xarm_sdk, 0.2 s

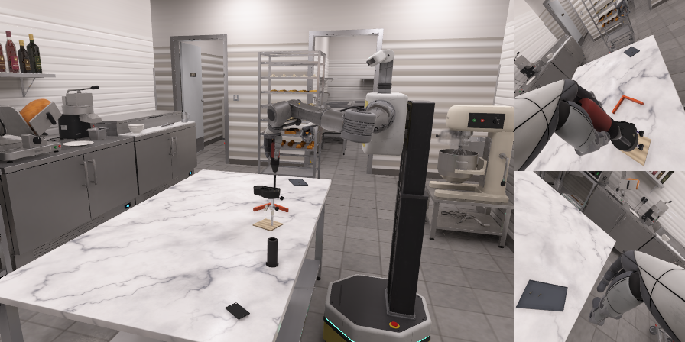R 486 -541 1030, 0 0 -100, 100 6 0, 3, tips 17 37 122, 19 65 123, 7 47 80, -11 43 72. L 500 352 1104, -1 -4 -100, -50 86 -3, 28, tips 16 -32 133, 26 -77 135, 7 -75 135, -11 -72 131. Base. Camera 144 1842 1424, 27 -93 -24, -96 -28 0
right.set_servo_cartesian([486.1, -541.3, 1029.5, -180.0, 0.2, 93.7])
right.set_gripper_position(24)
right.move_thumb(17.4, 36.8, 122.4)
right.move_index(18.7, 65.0, 123.3)
right.move_middle(6.9, 46.9, 80.2)
right.move_ring(-11.1, 43.3, 71.5)
left.set_servo_cartesian([499.9, 351.5, 1104.5, -178.1, -1.5, -149.9])
left.set_gripper_position(229)
left.move_thumb(15.6, -31.9, 133.2)
left.move_index(25.9, -77.1, 135.2)
left.move_middle(7.1, -75.2, 134.9)
left.move_ring(-10.9, -72.4, 131.1)
base.move(0.0, 0.0, 0.0)

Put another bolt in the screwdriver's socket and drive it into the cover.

right.set_servo_cartesian([485.9, -541.4, 1029.6, -180.0, 0.2, 93.7])
right.set_gripper_position(25)
right.move_thumb(17.5, 36.2, 121.9)
right.move_index(18.6, 65.1, 123.3)
right.move_middle(6.9, 46.6, 80.7)
right.move_ring(-11.0, 43.3, 71.6)
left.set_servo_cartesian([499.9, 351.5, 1103.7, -178.1, -1.5, -149.9])
left.set_gripper_position(105)
left.move_thumb(17.6, -70.9, 115.2)
left.move_index(21.9, -48.1, 125.0)
left.move_middle(6.7, -64.3, 131.1)
base.move(0.0, -0.1, 0.0)
